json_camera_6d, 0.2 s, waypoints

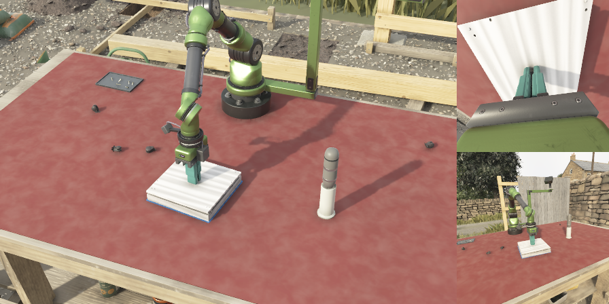R -96 72 1698, 3 81 59, 48 -53 70, 7. Camera 1116, -2 -80 -60
{"arm": {"position": [-0.096, 0.072, 1.698], "rotation": [-0.878, -0.261, 0.402, 0.478, -0.532, 0.699], "gripper": 0.007}}

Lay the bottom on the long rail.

{"arm": {"position": [-0.095, 0.073, 1.700], "rotation": [-0.882, -0.263, 0.391, 0.471, -0.535, 0.702], "gripper": 0.000}}
